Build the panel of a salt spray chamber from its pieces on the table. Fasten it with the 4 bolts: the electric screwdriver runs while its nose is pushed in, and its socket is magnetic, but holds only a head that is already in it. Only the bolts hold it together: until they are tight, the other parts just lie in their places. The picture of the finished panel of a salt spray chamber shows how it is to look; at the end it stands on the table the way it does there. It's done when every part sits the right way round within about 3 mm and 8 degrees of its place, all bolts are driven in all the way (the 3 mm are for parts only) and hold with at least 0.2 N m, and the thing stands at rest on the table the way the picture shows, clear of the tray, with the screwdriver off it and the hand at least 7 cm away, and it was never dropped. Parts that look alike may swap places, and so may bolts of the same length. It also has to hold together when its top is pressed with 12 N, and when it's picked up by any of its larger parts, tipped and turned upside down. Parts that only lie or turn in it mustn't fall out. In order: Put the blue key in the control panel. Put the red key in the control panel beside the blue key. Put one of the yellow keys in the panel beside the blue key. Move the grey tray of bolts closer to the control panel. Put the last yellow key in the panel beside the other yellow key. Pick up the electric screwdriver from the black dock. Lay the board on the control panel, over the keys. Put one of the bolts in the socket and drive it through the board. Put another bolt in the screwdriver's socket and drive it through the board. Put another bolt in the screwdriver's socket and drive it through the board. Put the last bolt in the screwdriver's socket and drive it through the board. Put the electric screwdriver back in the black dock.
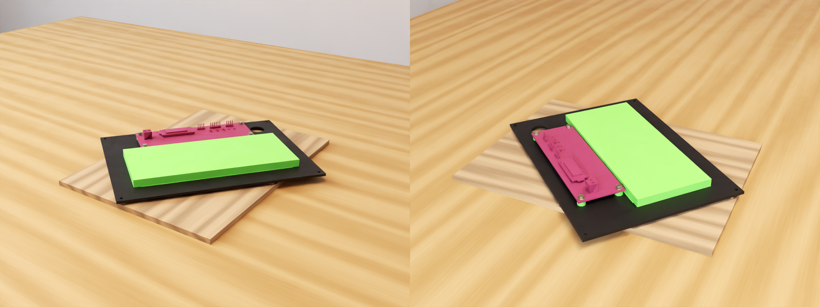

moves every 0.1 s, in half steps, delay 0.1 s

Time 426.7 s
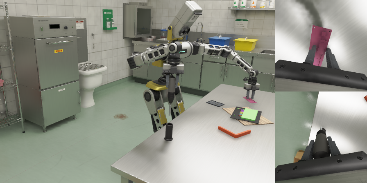C519 R551602573499600499600501492037e499576614 L738672733503600500600497507028e687581771

L500500500500500500496
L500500500500500500496
L500500500500500500496
L499500502500500500496
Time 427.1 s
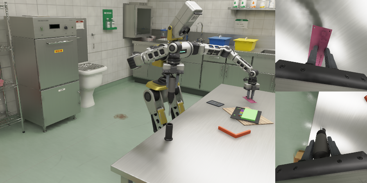C519 R551602573499600499600501492037e499576614 L738672733503600501600497507020e687581771

L499500502500500500496
L502500501500500500496
hold
L500500500500500500496
